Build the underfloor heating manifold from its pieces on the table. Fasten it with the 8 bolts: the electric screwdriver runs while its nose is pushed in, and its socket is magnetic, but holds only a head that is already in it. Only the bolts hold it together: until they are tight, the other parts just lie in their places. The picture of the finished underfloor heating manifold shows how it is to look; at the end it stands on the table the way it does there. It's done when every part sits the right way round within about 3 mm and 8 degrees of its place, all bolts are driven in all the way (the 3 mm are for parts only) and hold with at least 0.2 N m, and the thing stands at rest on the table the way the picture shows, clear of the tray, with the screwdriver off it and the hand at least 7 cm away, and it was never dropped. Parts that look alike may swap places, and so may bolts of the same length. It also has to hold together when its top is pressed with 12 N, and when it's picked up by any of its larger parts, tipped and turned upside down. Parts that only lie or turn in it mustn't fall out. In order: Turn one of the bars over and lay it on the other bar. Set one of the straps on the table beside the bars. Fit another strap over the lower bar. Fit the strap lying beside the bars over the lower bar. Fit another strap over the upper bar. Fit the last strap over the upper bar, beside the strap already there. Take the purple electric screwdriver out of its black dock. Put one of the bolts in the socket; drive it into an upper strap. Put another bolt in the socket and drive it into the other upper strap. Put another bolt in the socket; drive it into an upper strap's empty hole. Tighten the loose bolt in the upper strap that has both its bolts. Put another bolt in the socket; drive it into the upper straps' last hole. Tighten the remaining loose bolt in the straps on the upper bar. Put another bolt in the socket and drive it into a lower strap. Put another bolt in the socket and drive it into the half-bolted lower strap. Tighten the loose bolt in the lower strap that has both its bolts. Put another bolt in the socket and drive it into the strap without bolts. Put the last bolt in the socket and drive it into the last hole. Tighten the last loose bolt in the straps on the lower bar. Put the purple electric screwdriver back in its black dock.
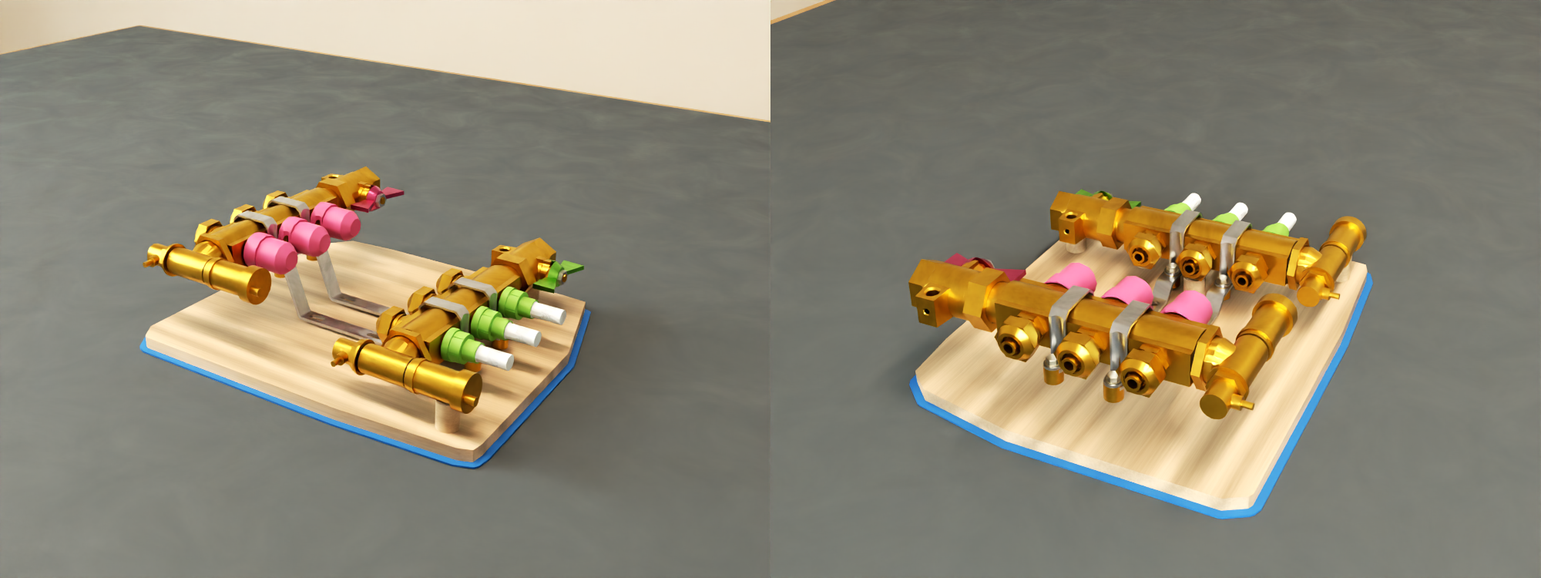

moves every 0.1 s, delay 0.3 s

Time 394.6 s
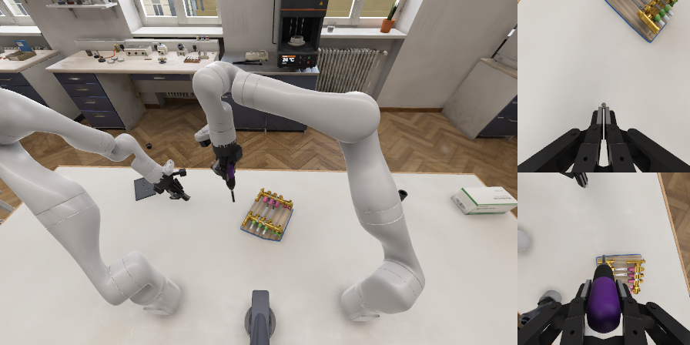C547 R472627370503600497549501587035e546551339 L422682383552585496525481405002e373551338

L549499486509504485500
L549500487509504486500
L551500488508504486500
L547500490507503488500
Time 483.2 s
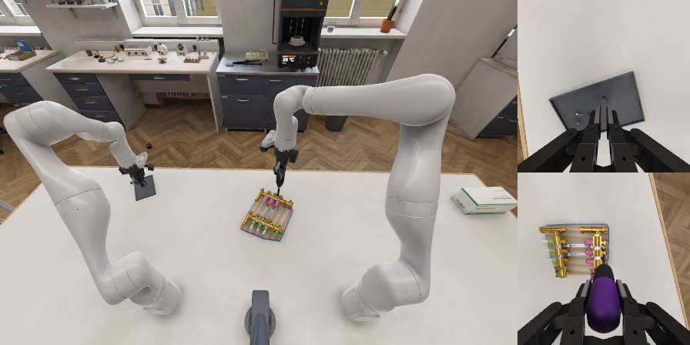C547 R522651392503600497544502590035e580545343 L353695416501600501512501401007e371566356

R499483501 L500509500
R499484501 L500506500
R500488501 L500504500
R500492500 L501503500
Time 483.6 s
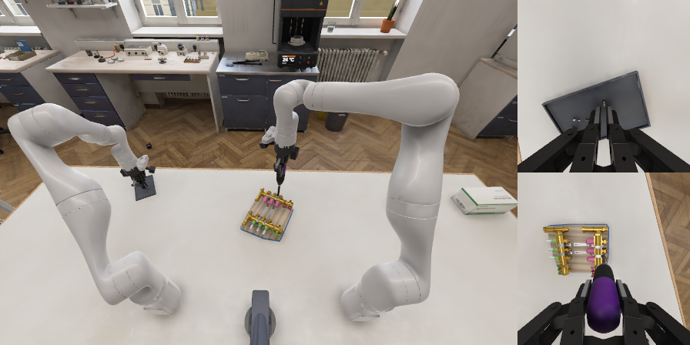C547 R521646391503600497544501590035e579544341 L352700416501600501510501401007e369569357

R500496500
R500497500
hold
L500501500500500500495
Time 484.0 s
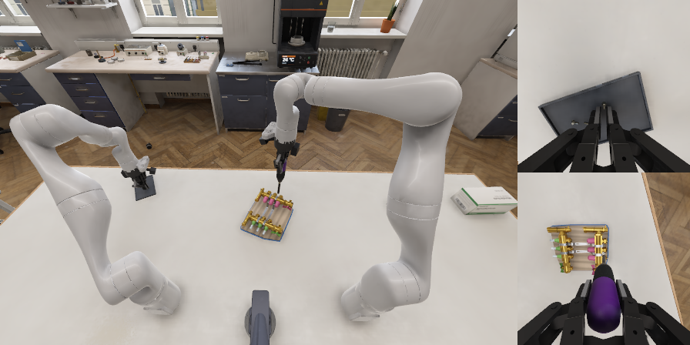C547 R521642391503600497544502590035e579544340 L352701416501600501510501401007e369570358

hold
hold
L500501500500500500490
hold
hold
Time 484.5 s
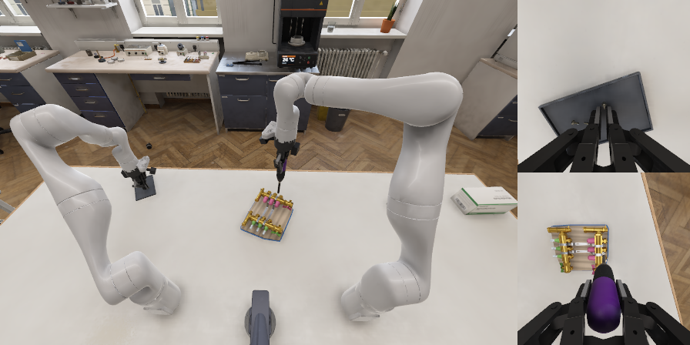C547 R521641391503600497544501590035e580544340 L352701416501600501510501401002e369570358

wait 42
R499498500 L500500500
R497495499 L500497500
R493491497500499500500 L502492499500500499500
R485486494500497500500 L507485498500500497500
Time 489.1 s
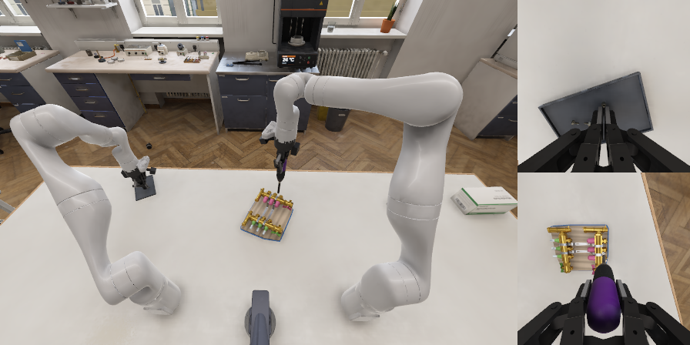C547 R521641391503600497544501590035e580544340 L352701416501600501510501401001e369570358

R477483490500495500500 L514480495500501495500
R469483486500494499500 L525478490501501491500
R464485483500493499500e482504503 L535480484501500488500
R460485482500493500500 L540484480501500485500
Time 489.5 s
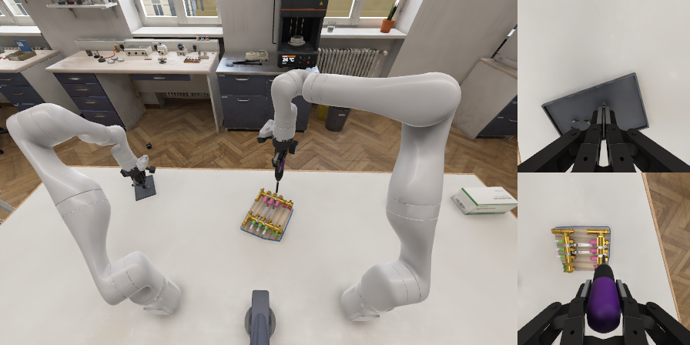C547 R518638390503600497543502590035e578543339 L354698415503600501510500401001e369568356

R459486482500493501500 L545487479501501482500
R458490482500492500500 L547490478501501481500
R459493482500492500500 L550491479501501481500
R459494482500492500500 L551492480501501481500
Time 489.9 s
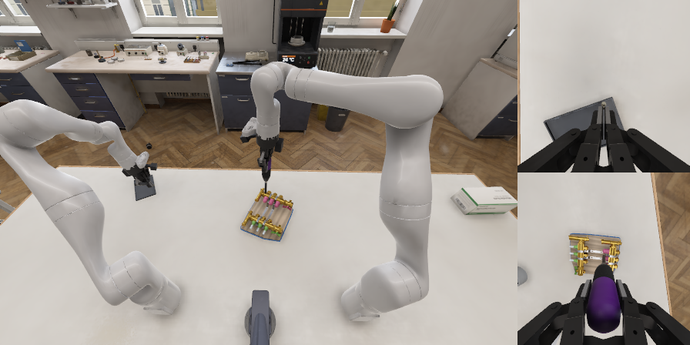C547 R503631383504600497534501594035e570545340 L367690409518598502509500400001e367562347

R462495482500493500500 L551493481501500481500
R466496484500494500500 L551495480501500481500e481509488
R473498488500495501500 L552496480502501482500
R481500492500496501500 L552497481502501482500
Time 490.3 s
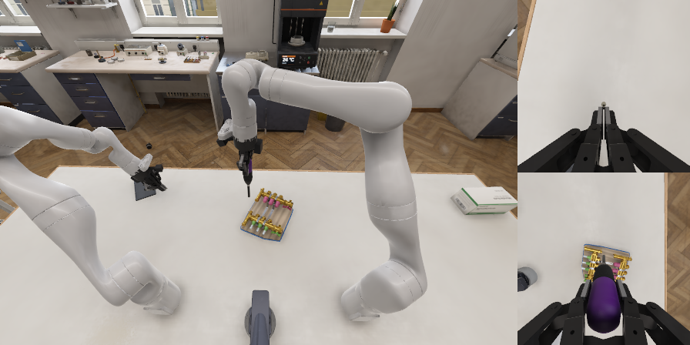C547 R486628376504600498523501597035e558548341 L388686400543590503508499400001e360561339

R489501496 L552498482502500482500
R495499499 L552499482501500482500
L552499481502500482500
L552498481502500482500
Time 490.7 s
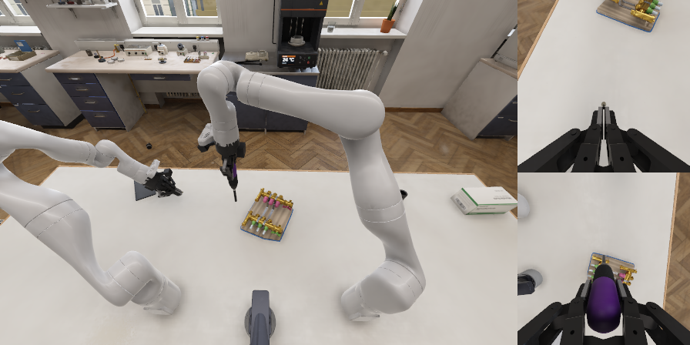C547 R474627370504600498515501599035e548552342 L410684392565576504506499400001e352565335

R501499500 L551498481502500483500
L551498482502500483500
L550498482501500484500
L550498483501500485500e481558511
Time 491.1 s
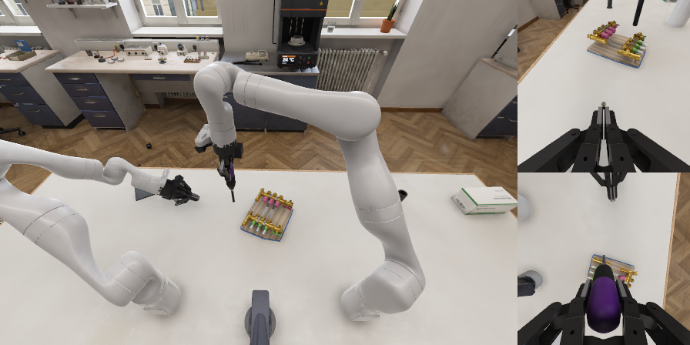C547 R473627370504600498514501599035e547552342 L433683384582557505506500400001e340579334

L549499485501500487500
L544501488501500490500
L536502491501500492500
L525502494501500495500
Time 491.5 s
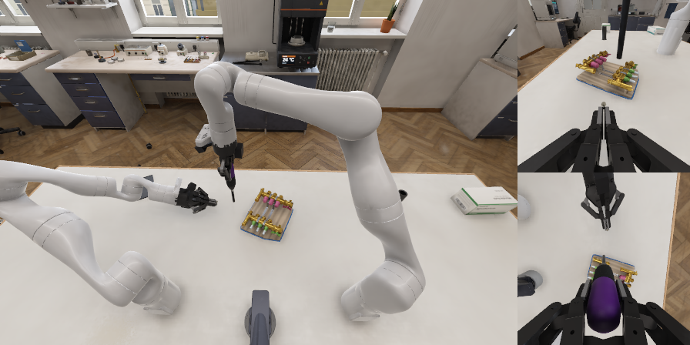C547 R473627369504600498514501599035e548552341 L454682376593537505505500400001e330601338

L515501497500499497500
L507500498
hold
hold
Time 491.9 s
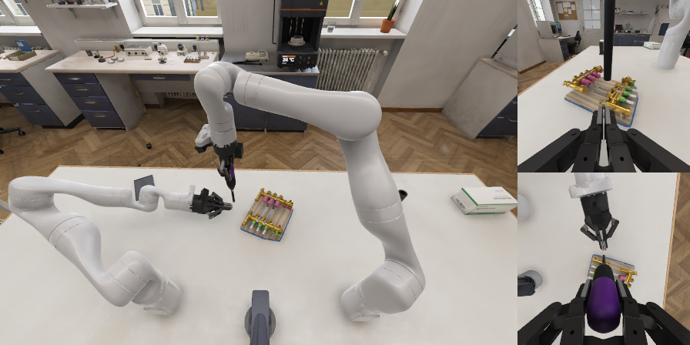C547 R473627369504600498514501599035e548552341 L470683372597525505505501400001e329622343

hold
hold
hold
hold
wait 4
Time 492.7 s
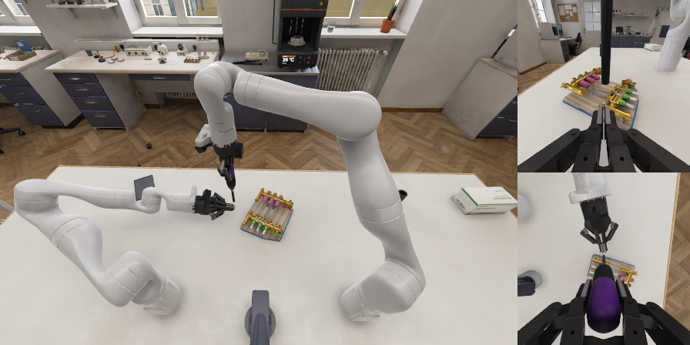C547 R473627370504600498514501599035e548552342 L471683372597524506506501400001e329625344

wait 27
R499501500
R499504500
R500509501
R500512501
R500512502
R500510501
R500507501
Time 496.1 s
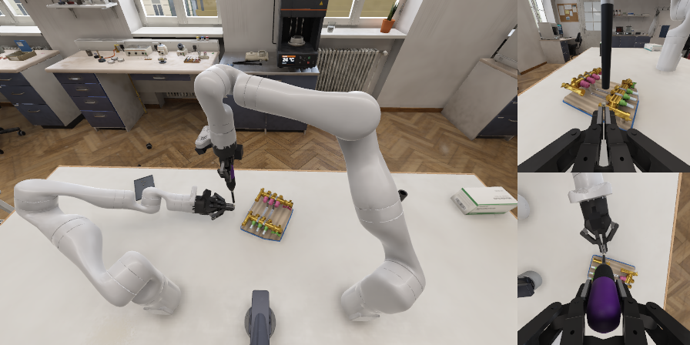C547 R473630369504600498514501599035e547553342 L471683372597524506506501400001e329625344

R500504500
R500502500
R500501500
hold
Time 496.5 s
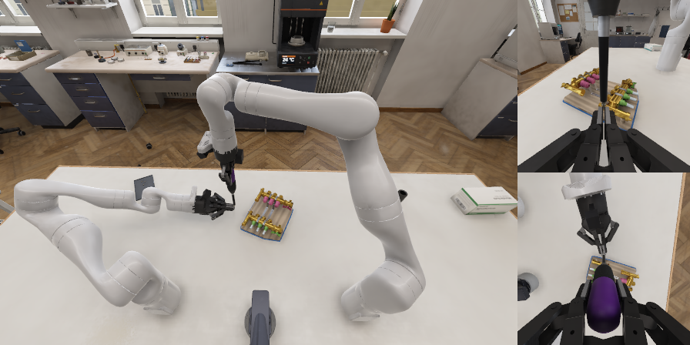C547 R473635370504600498515501599035e548553343 L471683372597524506506501400001e329625344

R500499499
R501499499
R501498500
R500499502
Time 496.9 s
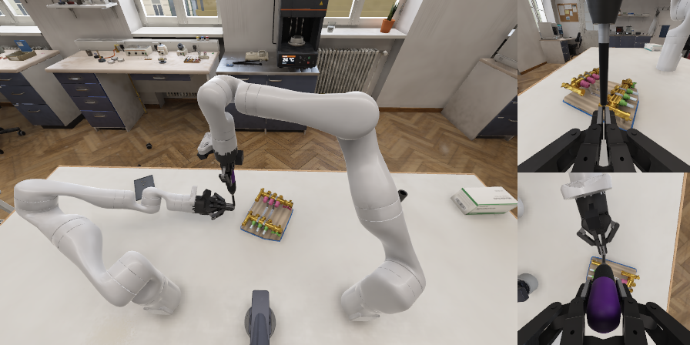C547 R473636370504600498514502599035e548553343 L471683372597524506506501400001e329625344

hold
R499499501
R499498499
R499499499
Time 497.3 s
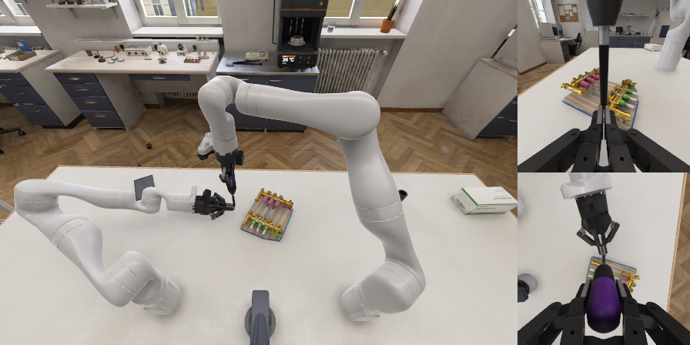C547 R473636370503600498514502599035e548553343 L472683372597524506506501400001e329625344

R500500499
R501499500
R501499500
hold
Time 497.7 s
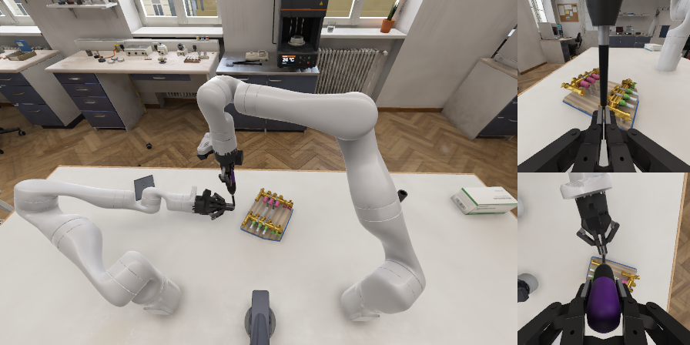C547 R472636370504600498515502599035e547554343 L471683372597524506506501400001e329625344

hold
hold
hold
hold
hold
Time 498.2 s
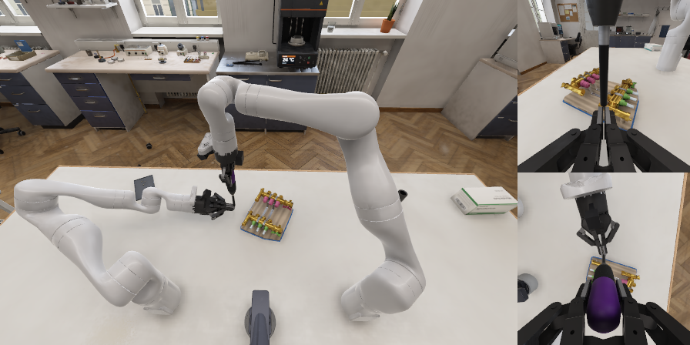C547 R473636370504600498514501599035e548553343 L471683372597524506506501400001e329625344

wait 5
L500500500500500500514
hold
L499500500
L496500500500500500487
R499498500 L492501500
R499496500 L484500501497499501500
R501494499 L476499502492497502500
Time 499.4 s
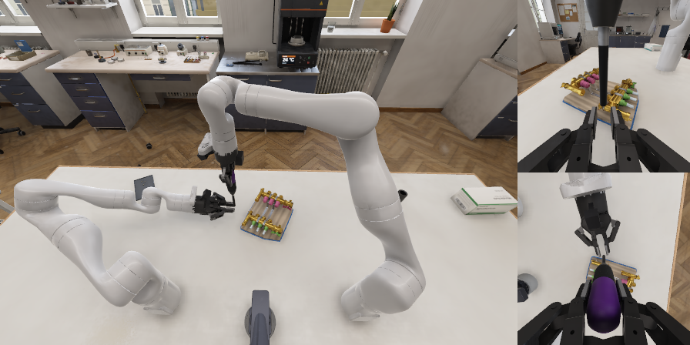C547 R473636370504600498515501599035e548553343 L471683371597524506506501400020e329625344

R507492498500502500500 L468499505485494504500e501456487
R514491497500504500500 L464500507478492505500
R522494496500505500500 L464500510475490505500
R527498494500506500500 L467500511474489505500e521444500
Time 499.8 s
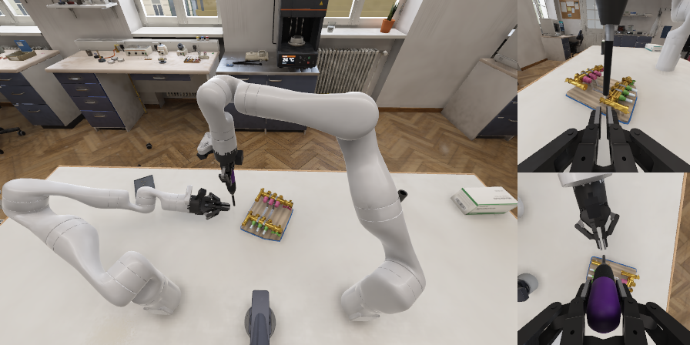C547 R473635370504600498514501599035e548553343 L465683372596526507508495400007e327618339

R530501493500508500500 L470500511473488506500
R532506492500509500500e528486490 L472499511474487506500
R534512492500509500500 L474500510475486505500
R532515493499508500500 L475501511476485505500
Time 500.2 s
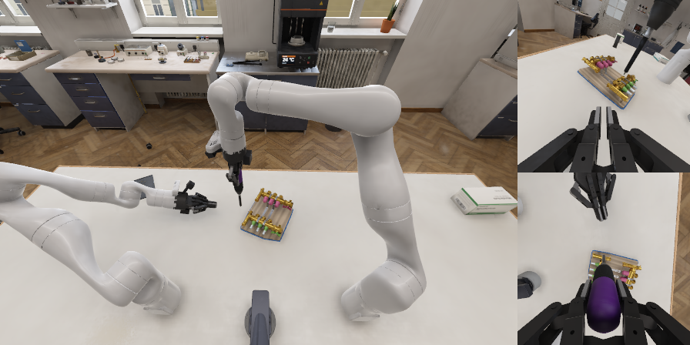C547 R481633368504600498522501598035e555548339 L450683375593536510524463410007e332595336

R529516493499507500500 L475501510477485505500
R526518494500507499500 L475501511478485504500
R522517496500506499500 L477501511478484504500
R519516497500505500500 L478501510479484504500
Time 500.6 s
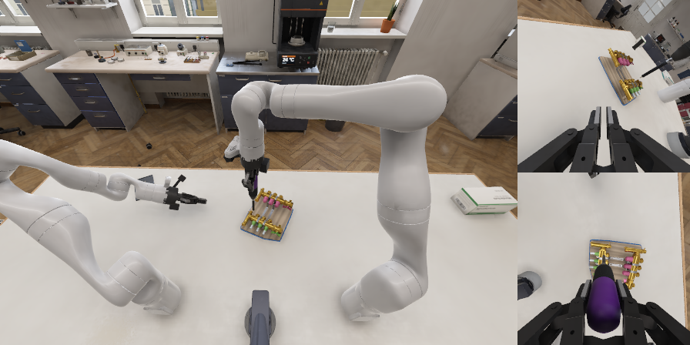C547 R494638365503600498534501594035e567542334 L438682380587548513544436437007e343577337

R515513498500504500500 L477501510480484504500
R509509499 L477501510480483504500
R505505499 L478501510481482504500
R503503499 L478501509481482503500
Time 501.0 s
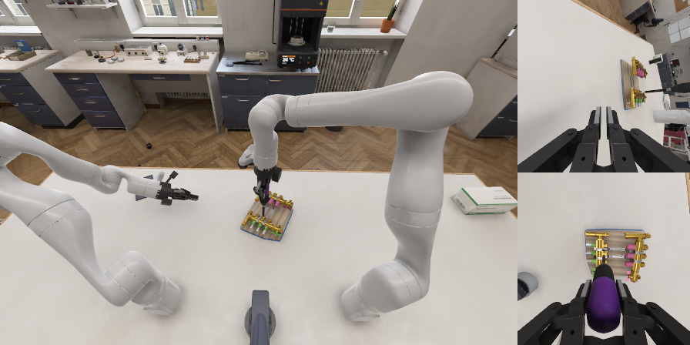C547 R504646363503600497542501591035e572539331 L428683384580557515559424473007e353567338

R501501500500501500500 L478501510482481503500
L478501511483481503500
L479502510483481503500
L479501510484481503500e525490511
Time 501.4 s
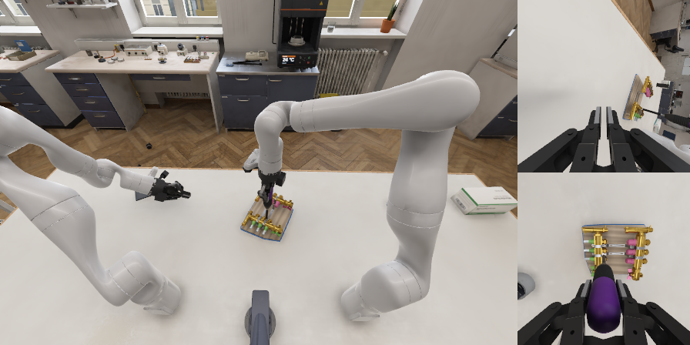C547 R507650363503600497544501590035e574539330 L418683388573566518565425512007e361560339

L480500510485481502500
L479500511486480502500e521493508
L479501509486479502500
L481501510486479502500
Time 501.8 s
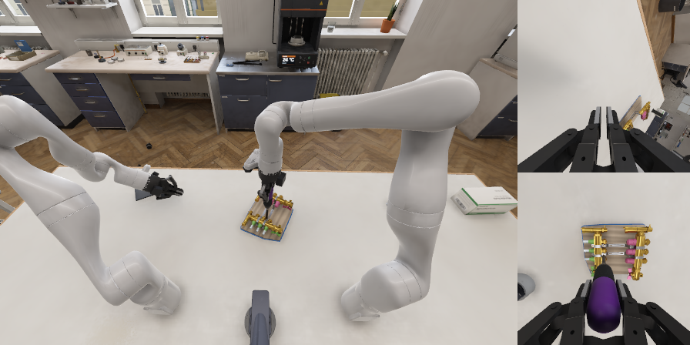C547 R507650363503600497545501589035e574539330 L409684393565574520559435548007e370556342

L479501510487478502500
L480502510487478502500
L478502510488477502500
L479501510488477501500
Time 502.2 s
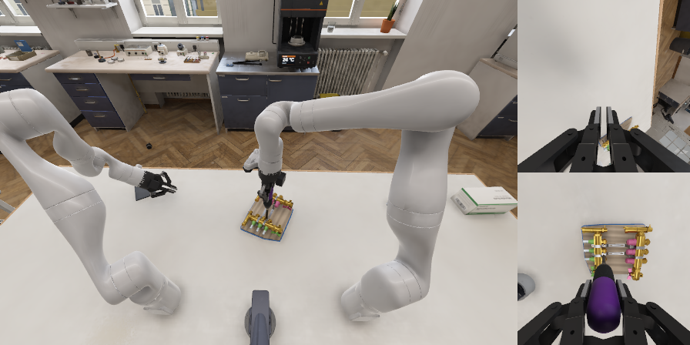C547 R507650363503600497545501589035e573539330 L400683398556580522541450576007e377553345

L478501509488476501500e518499510
L478502510489474501500e526501516
L476502512489471501500e532504521
L474502512489470501500e533508524
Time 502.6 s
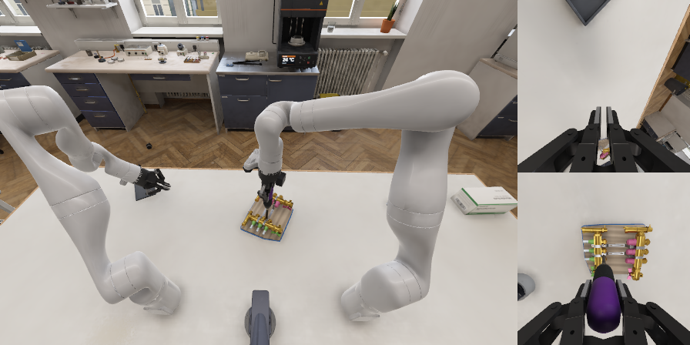C547 R507650363503600497545501589035e573539330 L391684402547585525512466593007e383553348

L477502512491472501500e530510523
L479503511493474500500
L479503512494475500500e514507512
L478503511494475500500
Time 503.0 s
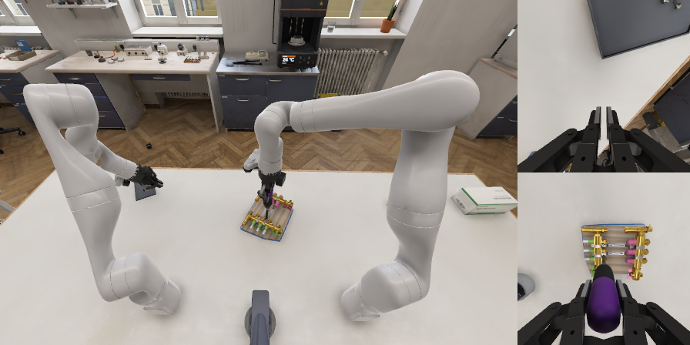C547 R507650363503600497545501589035e573539330 L380685407535590527472482594007e395554356

L480503511495474500500
L478503511496473500500
L479504510497473499500
L478505510497473499500
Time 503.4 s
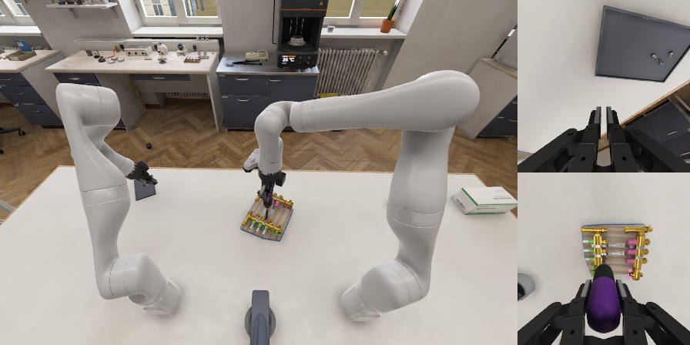C547 R507650363503600497545501589035e573539330 L371686412524592529438492578007e402558362

L477504510498472499500
L477505510499472499500
L477507510500472498500e512516516
L477509511501472498500
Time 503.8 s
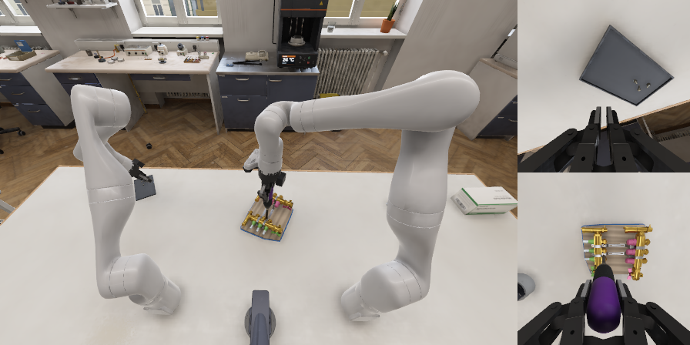C547 R507650363503600497545501589035e574539330 L361687417513594532412496547007e405561366

L480512510501475499500
L485510507501482500500e500508506
L492506505501489500500
L496503502
